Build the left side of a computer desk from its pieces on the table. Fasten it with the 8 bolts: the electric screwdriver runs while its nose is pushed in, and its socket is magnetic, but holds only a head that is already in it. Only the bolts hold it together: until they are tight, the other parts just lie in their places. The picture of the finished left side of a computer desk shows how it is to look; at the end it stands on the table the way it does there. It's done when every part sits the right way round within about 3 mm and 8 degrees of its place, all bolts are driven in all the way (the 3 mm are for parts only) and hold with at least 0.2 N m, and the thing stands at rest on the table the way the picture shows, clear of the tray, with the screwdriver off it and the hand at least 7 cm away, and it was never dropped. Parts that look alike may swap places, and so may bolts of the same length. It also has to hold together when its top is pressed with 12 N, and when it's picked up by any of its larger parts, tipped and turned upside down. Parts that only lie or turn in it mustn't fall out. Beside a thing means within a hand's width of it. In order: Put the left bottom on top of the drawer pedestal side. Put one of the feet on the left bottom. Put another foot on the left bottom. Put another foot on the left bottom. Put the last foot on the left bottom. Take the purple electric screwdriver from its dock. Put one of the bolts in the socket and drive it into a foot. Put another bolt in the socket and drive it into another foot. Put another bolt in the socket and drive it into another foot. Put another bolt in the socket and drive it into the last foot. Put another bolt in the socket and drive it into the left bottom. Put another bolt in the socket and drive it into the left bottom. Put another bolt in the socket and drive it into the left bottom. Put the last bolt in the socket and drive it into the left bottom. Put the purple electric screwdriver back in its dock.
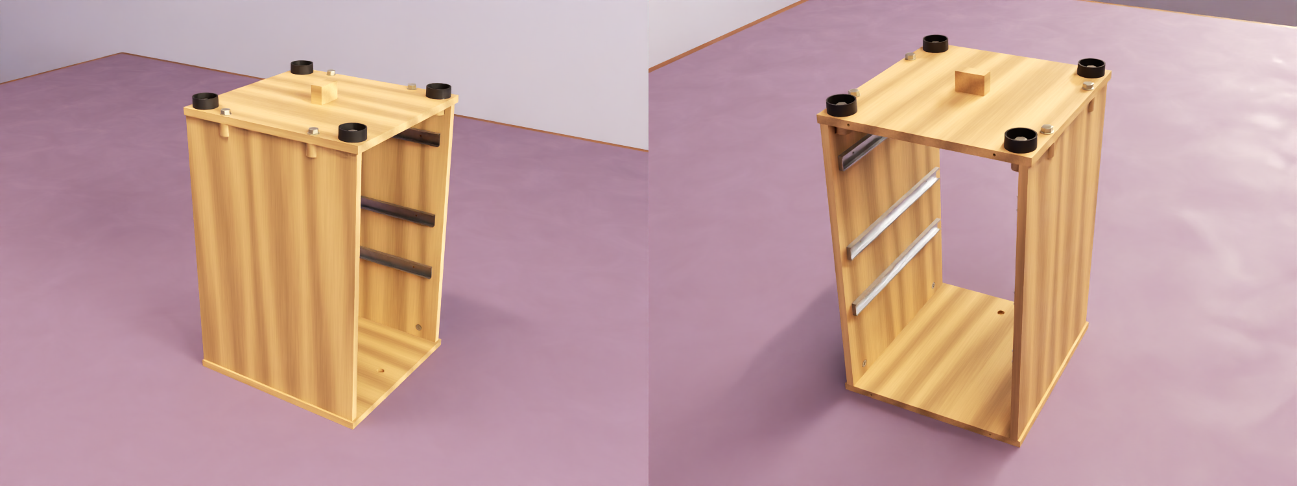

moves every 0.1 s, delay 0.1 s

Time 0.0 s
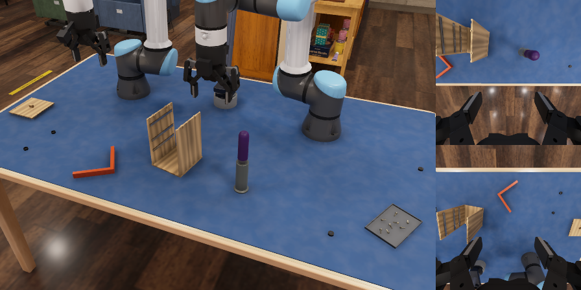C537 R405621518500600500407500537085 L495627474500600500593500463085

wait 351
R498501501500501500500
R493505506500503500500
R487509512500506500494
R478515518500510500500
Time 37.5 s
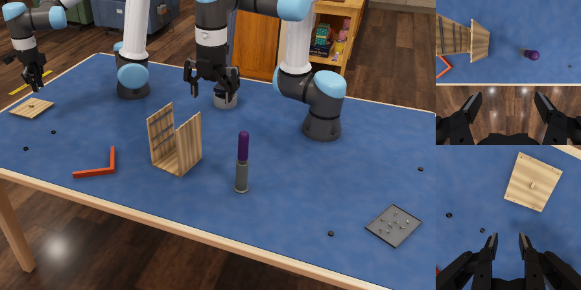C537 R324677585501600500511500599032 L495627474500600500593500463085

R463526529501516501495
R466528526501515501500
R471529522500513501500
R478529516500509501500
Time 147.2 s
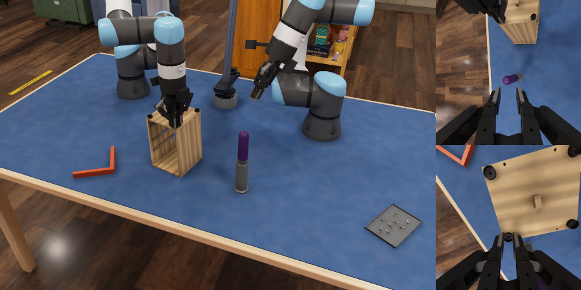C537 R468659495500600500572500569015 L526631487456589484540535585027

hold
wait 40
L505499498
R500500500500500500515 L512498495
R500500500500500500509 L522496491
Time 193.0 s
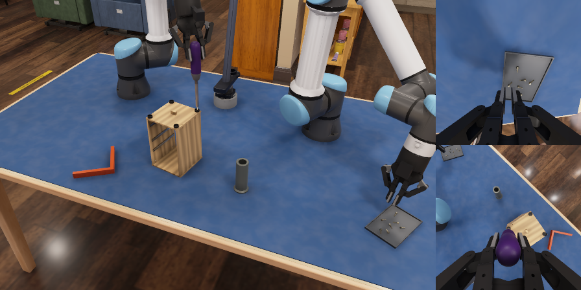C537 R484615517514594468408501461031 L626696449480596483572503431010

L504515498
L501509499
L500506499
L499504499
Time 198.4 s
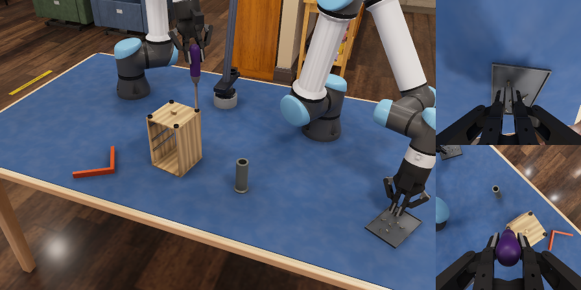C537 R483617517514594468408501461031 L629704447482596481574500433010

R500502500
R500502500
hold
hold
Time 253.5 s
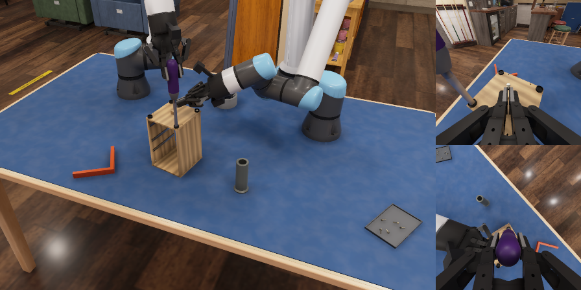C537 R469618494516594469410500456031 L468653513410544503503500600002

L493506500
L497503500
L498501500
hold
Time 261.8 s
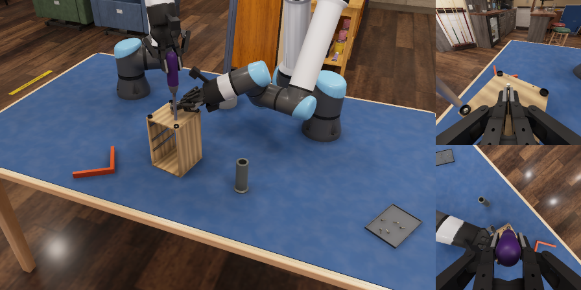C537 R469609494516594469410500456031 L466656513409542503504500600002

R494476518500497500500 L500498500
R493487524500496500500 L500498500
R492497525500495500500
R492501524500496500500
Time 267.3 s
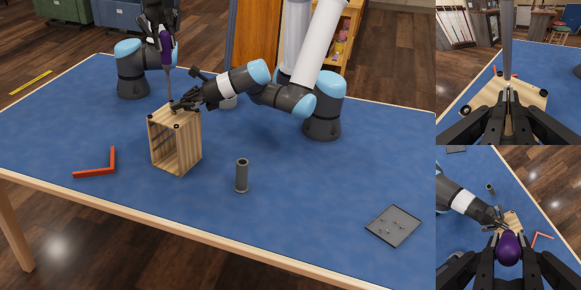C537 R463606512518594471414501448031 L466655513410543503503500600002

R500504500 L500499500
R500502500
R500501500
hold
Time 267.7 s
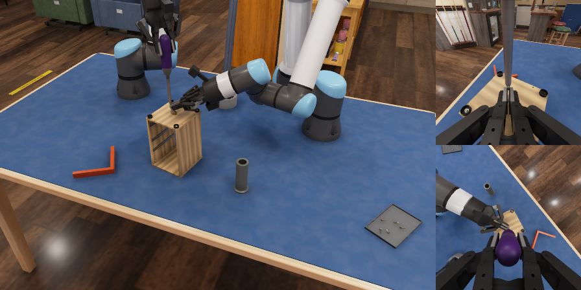C537 R463608512518594470413501451031 L466655513410543503503500600002

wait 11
R500499501
hold
R500500500
R500502500
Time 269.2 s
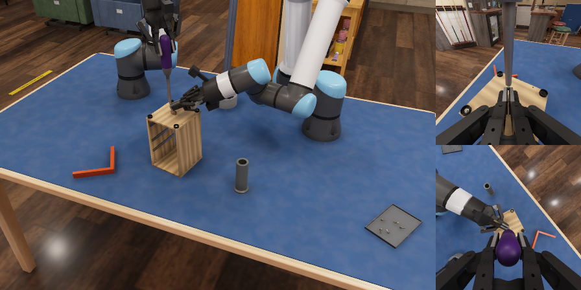C537 R463608512518594470413501451031 L466655513410543503503500600002

hold
hold
hold
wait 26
L500501500500500500504
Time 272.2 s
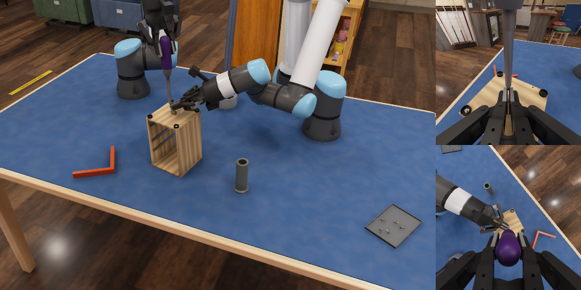C537 R463609512518594470413501451031 L466655513410543503503500600002

hold
hold
hold
R499498501 L501499500
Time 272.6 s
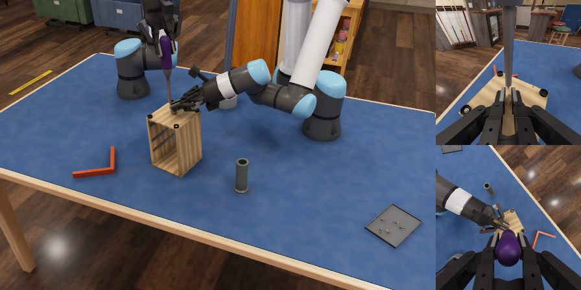C537 R463609512518594470413501451031 L466655513410543503503500600010

R499493504 L507495500
R499489511 L515492499
R499494525 L526490494500500498500
R498503536 L535492488500500495500
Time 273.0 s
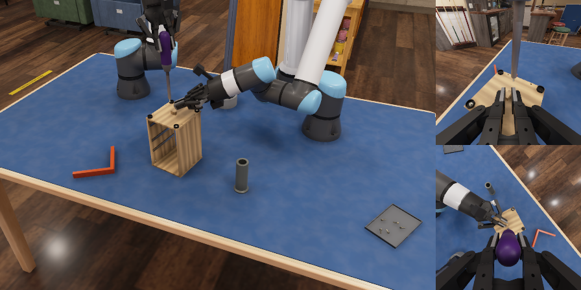C537 R462607518518594470413501451031 L473652512410544503503500600010

R498509533 L541499480499500491500
R499511525 L543506472499500488500
R499511515 L541512470500500487500
R500508508 L541514469500500487500
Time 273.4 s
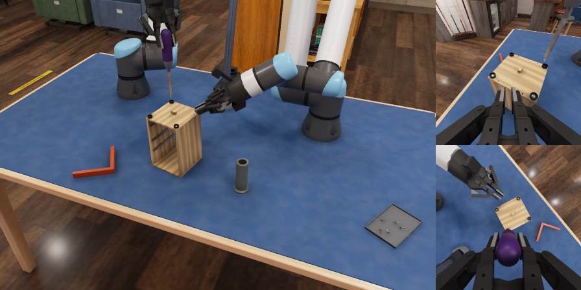C537 R462611529518594470413501451031 L491654501417555503504500600010

R500506504 L541514469499500486500
R500505502 L541514469499500485500
R500504501 L541514469499500485500
R500502500 L541514469499500486500
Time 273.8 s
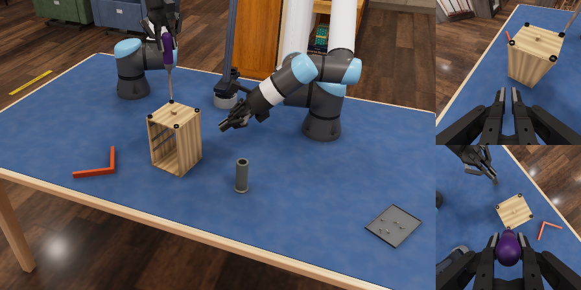C537 R462614531518594470413501451031 L509660487429570503504500600010

R500501500 L543514470499500486500
R500502500 L543514471499500485500
L544515472499499485500
R500501500 L546516473500499485500
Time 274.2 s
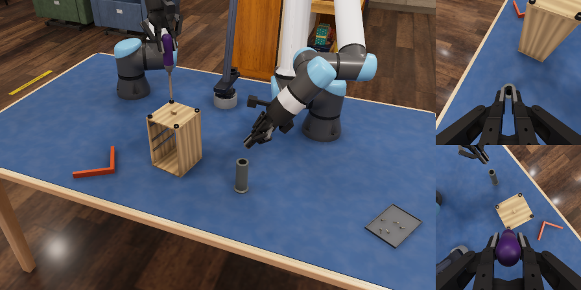C537 R462615531518594470413501451031 L525666476442581502504501600010

L546515475500500486500
L546515476499501486500
L547516477499500486500
L547516479499500486500
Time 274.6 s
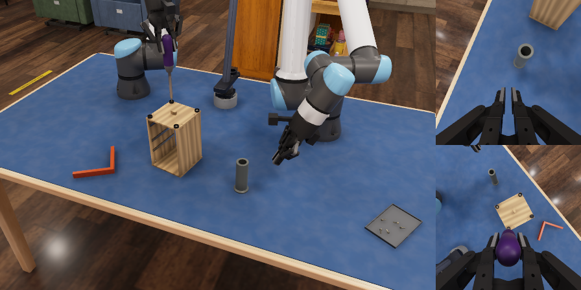C537 R462615531518594470413501451031 L547673464460592501504501600010

L549515480499500485500
L549515481499500485500
L550514483499500486500
L550513485500500486500
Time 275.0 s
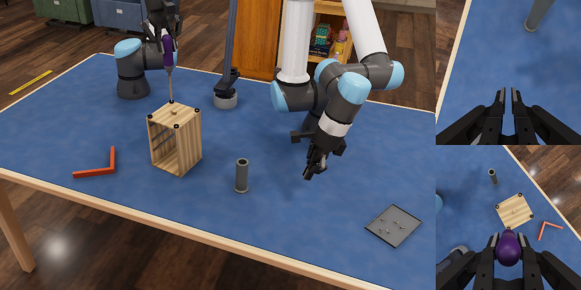C537 R462615531518594470413501451031 L566679457477597500505501600010

L550513486500500486500
L550514487499500486500
L550514488499500486500
L551513488499500486500
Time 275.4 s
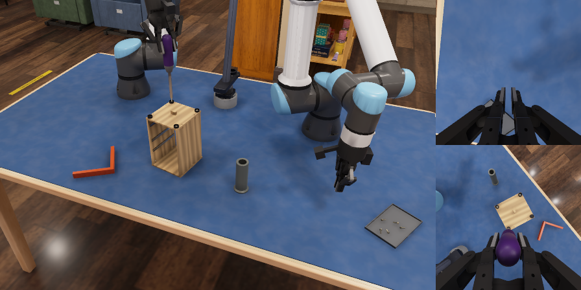C537 R462615531518594470413501451031 L591685451498600500505500600010

L552513488499500486500
L550514488499500486500
L548517489499500487500
L542520490499500488500
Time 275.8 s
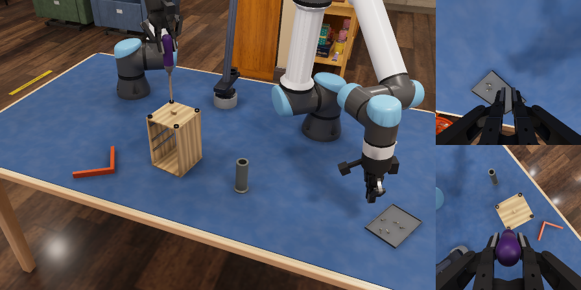C537 R462615531518594470413501451031 L612692446516599499505500600010

L531522493499500491500
L520523495500500493500
L510519497
L504513498
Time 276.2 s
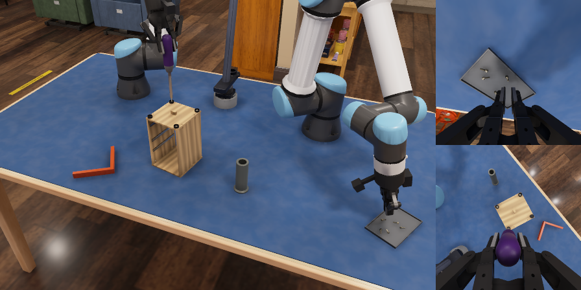C537 R462615531518594470413501451031 L622700444525597500505499600010

L501508499
L500506500
L500504500
L500502500
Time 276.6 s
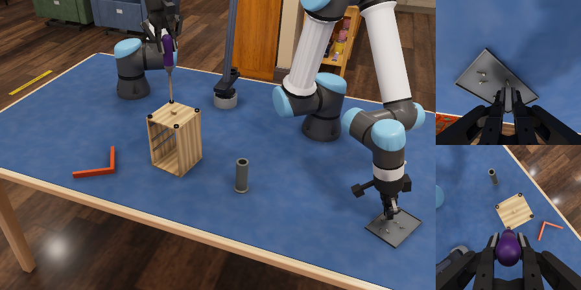C537 R462615531518594470413501451031 L622703444526597499505500600010

hold
L499501500
hold
L500500500
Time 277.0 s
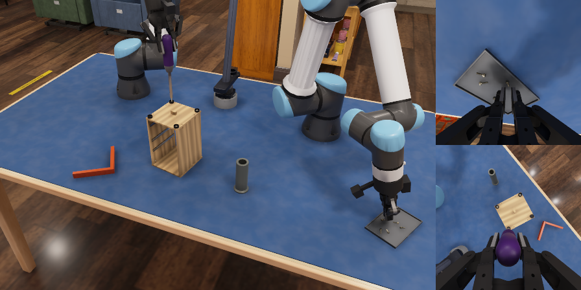C537 R462615531518594470413501451031 L622704444526597499505500600010

hold
hold
hold
hold
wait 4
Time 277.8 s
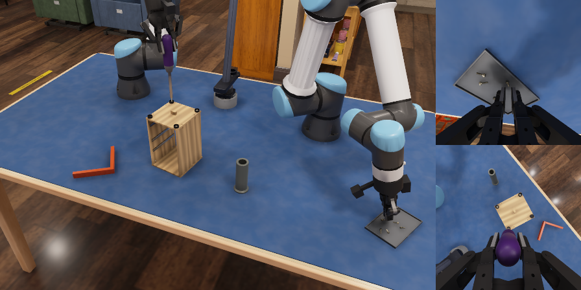C537 R462615531518594470413501451031 L622704444526597499505500600010

hold
hold
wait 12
R499500500
R499501500
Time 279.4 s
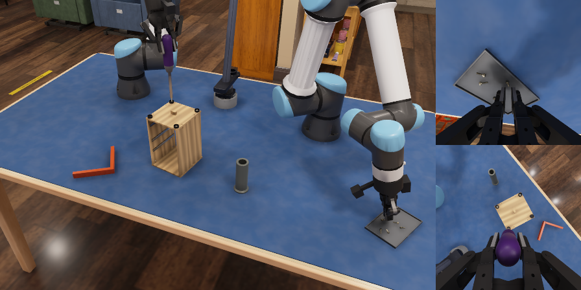C537 R462615531518594470413501451031 L622704444526597499505500600010

R500501500
R500502500
R500503500
R500502500
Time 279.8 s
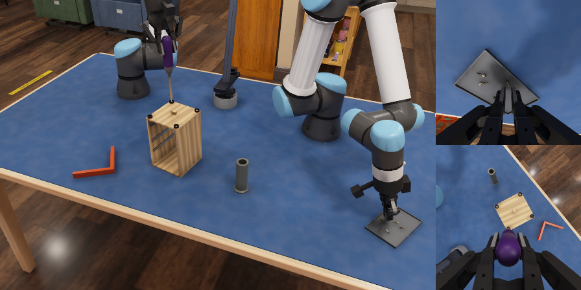C537 R462616531518594470413501451031 L622704444526597499505500600010

hold
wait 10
R500500500
R500501500
R500501500
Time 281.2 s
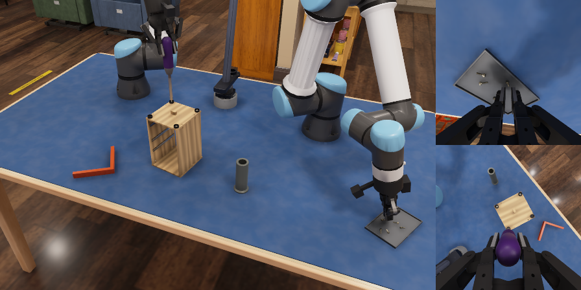C537 R462617531518594470413501451031 L622704444526597499505500600010

R500501500
R500502500
R499502501
R499502501
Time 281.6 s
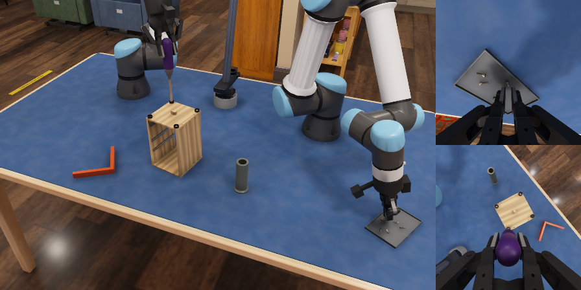C537 R462618531518594470413501451031 L622704444526597499505500600010

R500500500
hold
hold
hold
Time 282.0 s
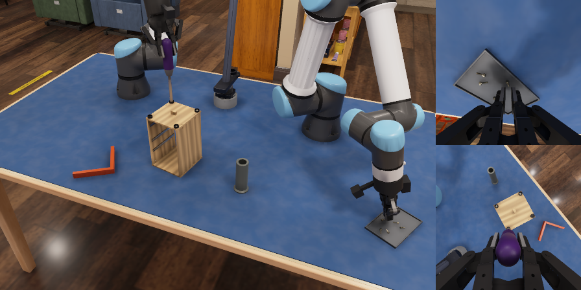C537 R462618531518594470413501451031 L622704444526597499505500600010

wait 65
L501501500
L501502500
L500503500
L500503500
L500503500
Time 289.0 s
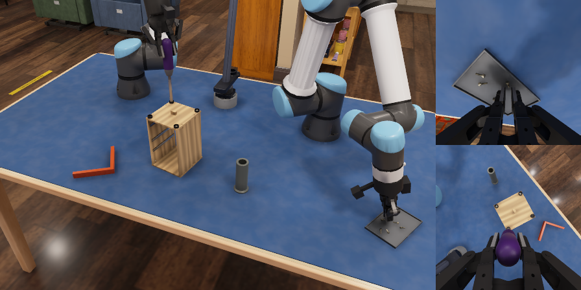C537 R462618531518594470413501451031 L622705444526597499505500600010

L500503500
L500503500
L500503500
L500503500
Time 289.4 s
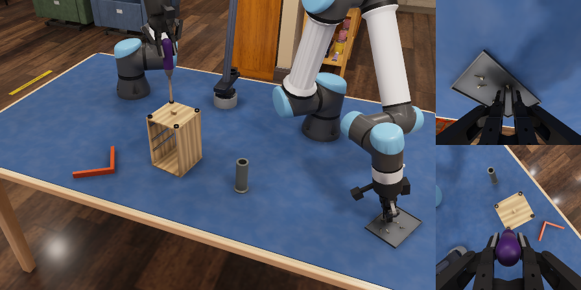C537 R462618531518594470413501451031 L622706444526597499505500600010

R500499500 L500500500
hold
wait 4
L500500500500500500495
L500501500500500500495
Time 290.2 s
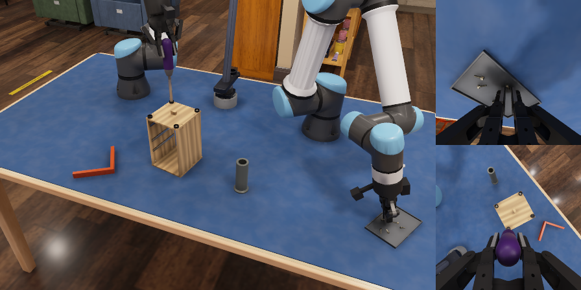C537 R462618531518594470413501451031 L622706443526597499505500600010

hold
hold
hold
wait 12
R500500500 L499496501
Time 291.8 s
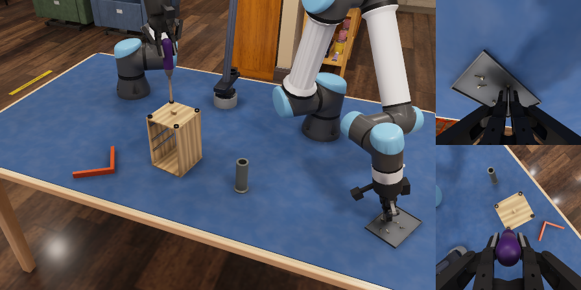C537 R462618531518594470413501451031 L622706443526597499505500600002

L497488502
R500501500 L488479505501501503500
R500503500 L475474510502502507500
L464475515503502510500
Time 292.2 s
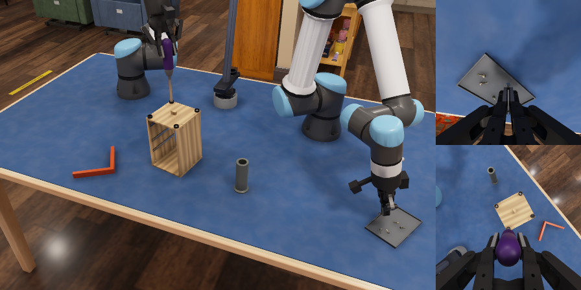C537 R462618531518594470413501451031 L618700445523597499506499600002

R500503500 L457479519505502512500
L453482520505503513500
L451482521505503513500
R500503500 L451482522505502514500
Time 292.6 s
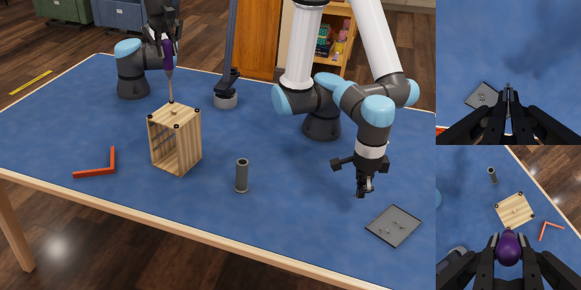C537 R462618531518594470413501451031 L597690455504600505511494599002

L452482522505502514500
R500503500 L452482522505503514500
L452482521505503514500
R500503500 L452482521504502514500
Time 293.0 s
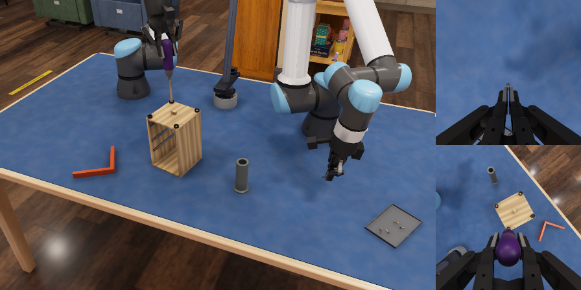C537 R462618531518594470413501451031 L576682465485598512517491598002

R500504500 L451482521504502515500
L451482521504503515500
R500503500 L451482520504503514500
L450482521504502515500
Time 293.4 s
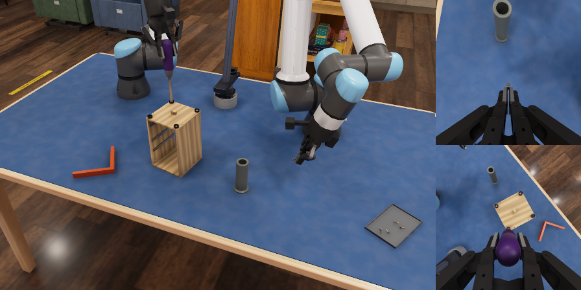C537 R462619531518594470413501451031 L554674474467593518523490597002

L452481521504502515500
L452481521504503515500
L452482521503503515500
L451482521503502515500
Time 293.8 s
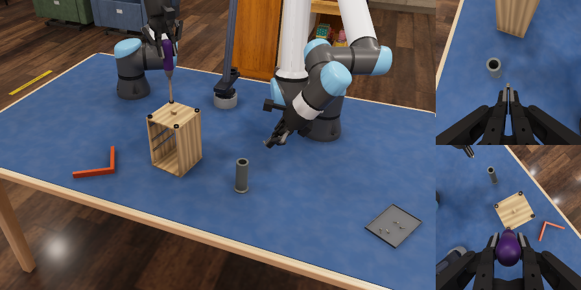C537 R462619531518594470413501451031 L536667482451584523528490596002

L451482521503501515500
L450482521503502515500
L452482520503502515500
L452482521503502515500
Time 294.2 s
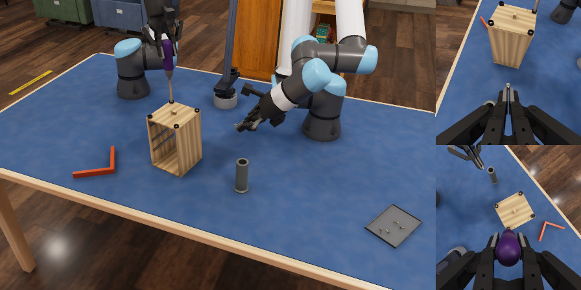C537 R462619531518594470413501451031 L512658492435570528533493594002

L452481521502501515500
L452482521502501515500
L452483521502501515500
L453488520502501513500
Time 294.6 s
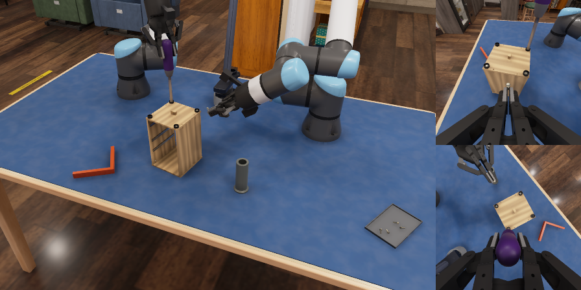C537 R462619531518594470413501451031 L494651501424557531536496593002

L455494519502500511500
L459502518501500509500
L464508515501500507500
L471512512
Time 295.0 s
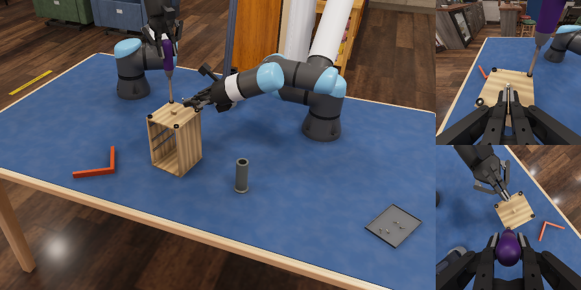C537 R462619531518594470413501451031 L475650509418546533537499593002

L479512509
L487509506
L493506503500500502500
L497503501
